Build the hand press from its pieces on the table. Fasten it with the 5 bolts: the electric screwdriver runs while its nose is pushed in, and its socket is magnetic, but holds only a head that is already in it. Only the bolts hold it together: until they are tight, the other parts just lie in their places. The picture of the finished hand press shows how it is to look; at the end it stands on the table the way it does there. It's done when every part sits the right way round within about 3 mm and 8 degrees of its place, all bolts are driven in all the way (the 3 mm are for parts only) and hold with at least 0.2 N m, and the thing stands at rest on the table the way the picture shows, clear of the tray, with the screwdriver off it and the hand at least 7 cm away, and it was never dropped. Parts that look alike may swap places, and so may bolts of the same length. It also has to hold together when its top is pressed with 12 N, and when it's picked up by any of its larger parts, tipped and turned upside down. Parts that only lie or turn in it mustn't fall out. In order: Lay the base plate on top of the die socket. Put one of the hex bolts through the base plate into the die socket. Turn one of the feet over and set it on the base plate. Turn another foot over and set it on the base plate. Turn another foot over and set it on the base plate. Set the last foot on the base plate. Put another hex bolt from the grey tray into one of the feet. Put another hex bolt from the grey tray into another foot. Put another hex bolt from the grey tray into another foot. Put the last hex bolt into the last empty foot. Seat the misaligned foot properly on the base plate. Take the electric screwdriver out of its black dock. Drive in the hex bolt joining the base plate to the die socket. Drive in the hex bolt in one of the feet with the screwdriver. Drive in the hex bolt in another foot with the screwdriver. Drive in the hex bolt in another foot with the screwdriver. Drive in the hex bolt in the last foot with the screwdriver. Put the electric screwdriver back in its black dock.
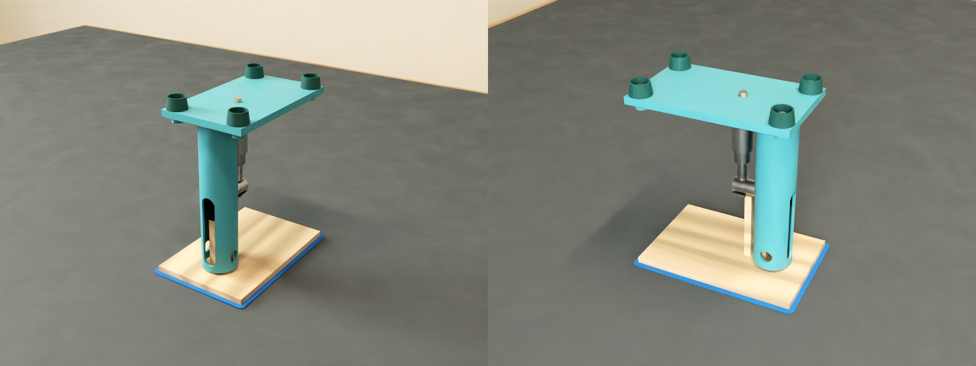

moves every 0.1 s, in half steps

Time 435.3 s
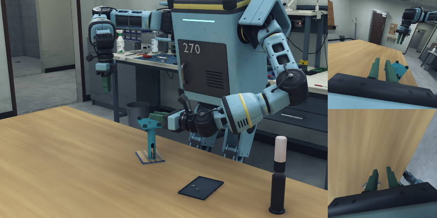C516 R438609707500600500526500597024e426535780 L489611626415505553553500585017e606581601

L503482427487450477500
L504488430488450476500
L503490434491450473505
L504494435494450472503
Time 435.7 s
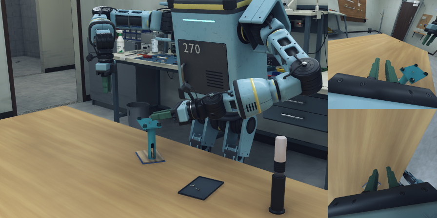C516 R438609707500600500526500597024e426535780 L490608611405525518518500598022e615572598

L509496436496448472500
L510500437499448472500e495462486
L511500440502450471500
L513504444505450471500
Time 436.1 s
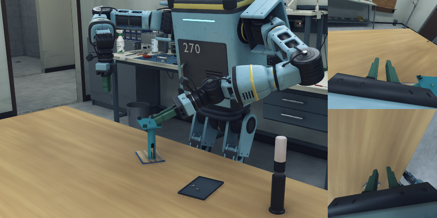C516 R438609707500600500526500597024e426535780 L492608599410542487485499599020e614563595

L516506447506450472500
L519508449508450473503
L523510450510450475500
L525512454514450475500
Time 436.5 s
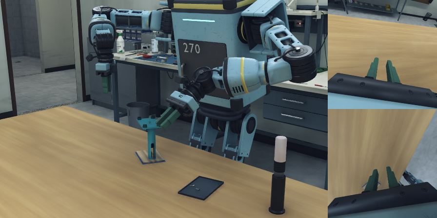C516 R438609707500600500526500597024e426535780 L497610587434562458446500584023e608561593

L527514455515450477500
L529518459519450479503
L532522464520450480500
L534524468522448481500
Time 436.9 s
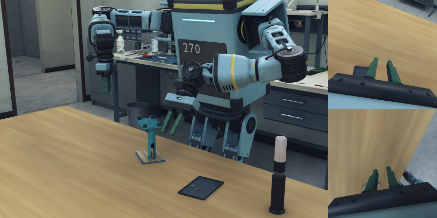C516 R438609707500600500526500597024e426535780 L504614579463578449419500559026e600560592

L537528475522448484500
L537530481525450487500
L539532485526450490500
L539536489526450492505
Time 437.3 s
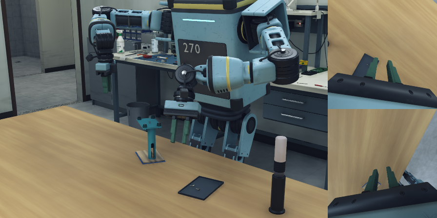C516 R438609707500600500526500597024e426535780 L512621575489589456403500524026e595562593

L536538492526452495500
L536538495528452496500
L537542498528450499497
L534544501526450502500
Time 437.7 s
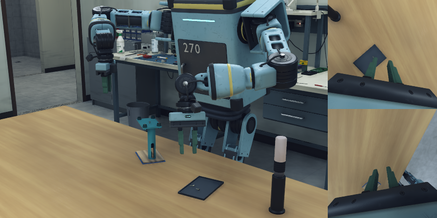C516 R438609707500600500526500597024e426535780 L520630575503597474401500487028e594566594

L535550504526450505500
L535556507527452508500
L535566510525452510500
L528574509523456510500
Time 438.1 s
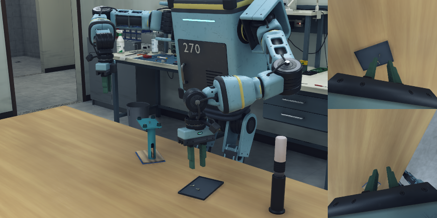C516 R438609707500600500526500597024e426535780 L527643576503600495412500452028e599571596

L518582506514468508500e510528510
L508576503508484506500
L500558503503494502500
L497534500
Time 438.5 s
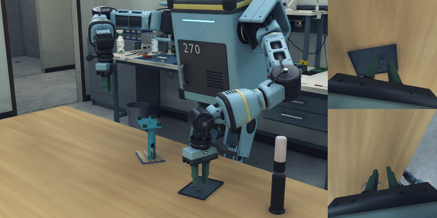C516 R438609707500600500526500597024e426535780 L529657577500600501419500442028e599577598

L500518500
hold
hold
hold
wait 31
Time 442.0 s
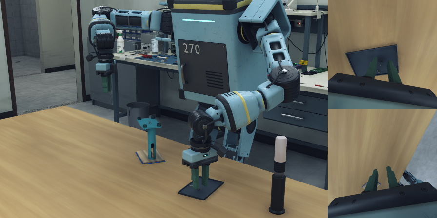C516 R438609707500600500526500597024e426535780 L529659577500600500418500442028e598578599

L500500500500500500495
L500502500
L500504500500500500496
L500506500
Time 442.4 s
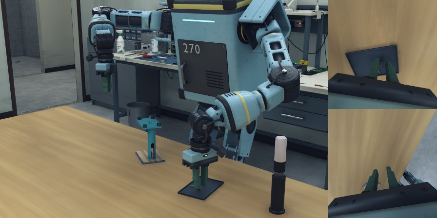C516 R438609707500600500526500597024e426535780 L529659577500600500418500442019e598578599

L500506500500500500495
L499506502
L499506502
L500508500
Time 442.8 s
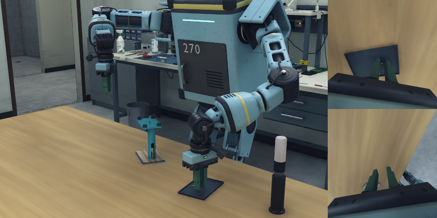C516 R438609707500600500526500597024e426535780 L529660577500600500418500442014e598579599

L501508498
L500510500
L500510500
L502508501
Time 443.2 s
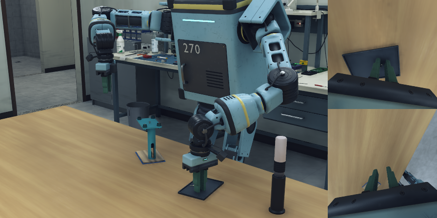C516 R438609707500600500526500597024e426535780 L529662577500600500418500442014e597580600

L503504500
L500502500
L500502500500500500486
hold
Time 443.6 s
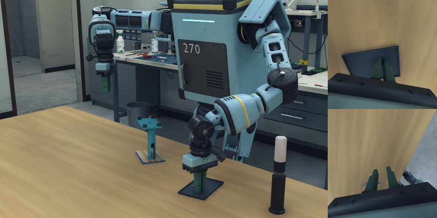C516 R438609707500600500526500597024e426535780 L529663577500600500418500442007e597580600

hold
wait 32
L501498498
L500484500
L499464502498502499500
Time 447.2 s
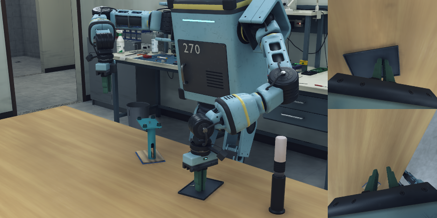C516 R438609707500600500526500597024e426535780 L529660577500600500418500442006e598579599

L495442506494510498500
L489428514489520494500
L480422525485530491500
L473426535479540489500
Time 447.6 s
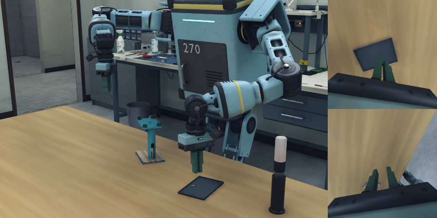C516 R438609707500600500526500597024e426535780 L526645581504599490409499458006e599574597

L470434540473546489500
L470444540472546491500
L469448537471546495500e475478493
L470450535470546497500
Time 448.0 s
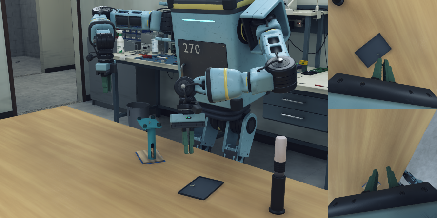C516 R438609707500600500526500597024e426535780 L519632589502594467400499492006e594569595

L470454535470546500500
L469460537472546501500
L469460537472546504500
L468460538471546508500
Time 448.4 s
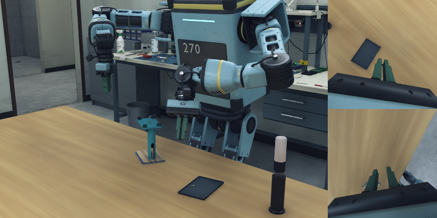C516 R438609707500600500526500597024e426535780 L513624596488586451403499522006e591567594

L467460540473548512500
L468462541475546513500
L470464542476546515500
L469464544477546517500
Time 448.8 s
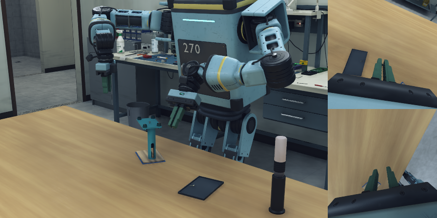C516 R438609707500600500526500597024e426535780 L506615606458571444419499559006e591565594

L469462547477546520500
L470464552479546521500
L470464555480548523500
L471468561483548525500
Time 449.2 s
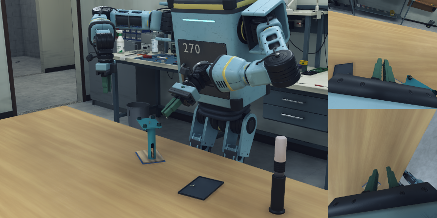C516 R438609707500600500526500597024e426535780 L499607618430554454445499583006e594564593

L474472566486546527500
L480480573489546527500e520506503
L486494577491546528500
L489512580494546528500
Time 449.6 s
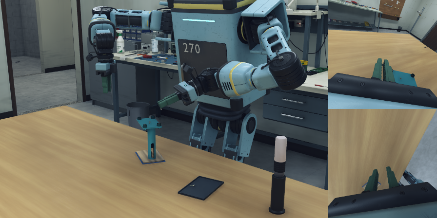C516 R438609707500600500526500597024e426535780 L495604634409534478476498597006e599566594

L488538581495544526500
L484556576497538523500
L475558569499524514500
L469550557500512507500
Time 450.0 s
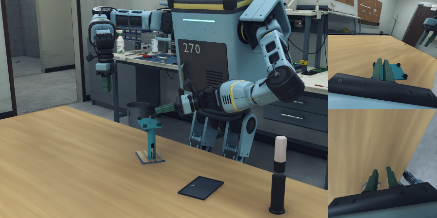C516 R438609707500600500526500597024e426535780 L490614649402520499499499600006e599578599

L472534539
L482522524
L491510511
L498504503
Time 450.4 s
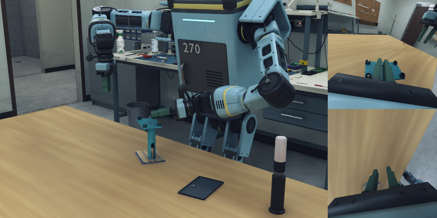C516 R438609707500600500526500597024e426535780 L487619654402520500500499600006e593584602

hold
hold
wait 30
L495500506
L486500515e475504503
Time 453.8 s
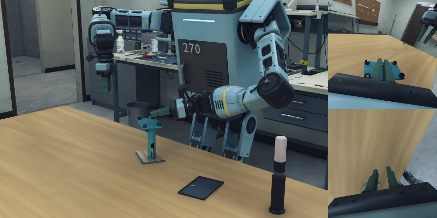C516 R438609707500600500526500597024e426535780 L486619655402520500500499600006e592584603

L474500528
L461498541
L455496546
L455498546
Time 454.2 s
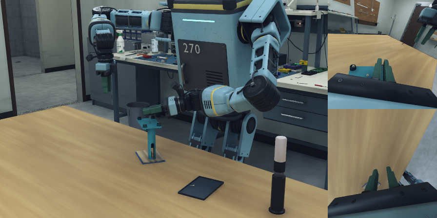C516 R438609707500600500526500597024e426535780 L477618663402520500500499600006e582588606

L464500538
L476504527
L486512515
L495518506
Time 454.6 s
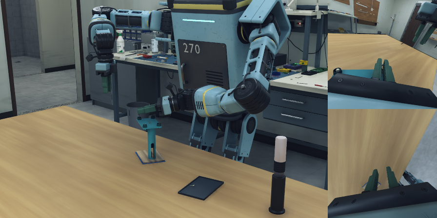C516 R438609707500600500526500597024e426535780 L472620668402520500500499600006e574591611

L499516502
L502508501
hold
hold
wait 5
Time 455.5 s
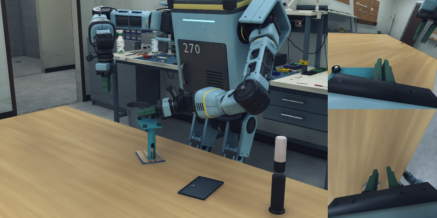C516 R438609707500600500526500597024e426535780 L473621669402520500500499600006e575592611

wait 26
L498502499e496494499
L498504499
L498504499
L500506500
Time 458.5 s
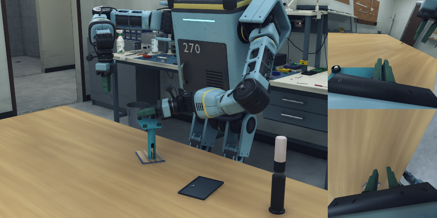C516 R438609707500600500526500597024e426535780 L472622668402520500500499600006e574591611

L500504500
L501506498
hold
hold
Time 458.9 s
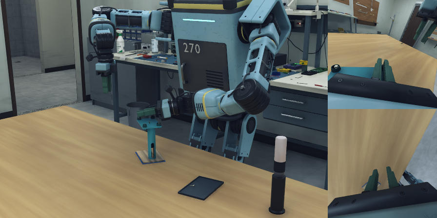C516 R438609707500600500526500597024e426535780 L472622669402519500500499600006e574592612

hold
hold
hold
hold
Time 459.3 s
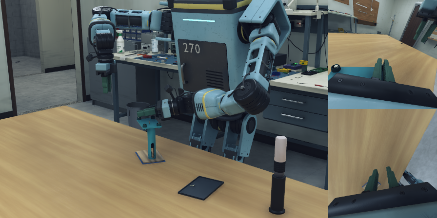C516 R438609707500600500526500597024e426535780 L472622669402519500500499600006e574592612

hold
hold
hold
hold
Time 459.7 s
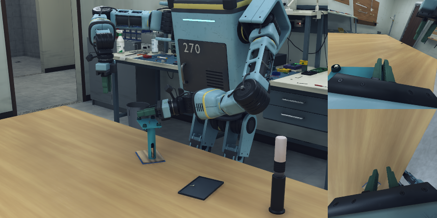C516 R438609707500600500526500597024e426535780 L472622669402519500500499600006e574592612

hold
hold
hold
hold
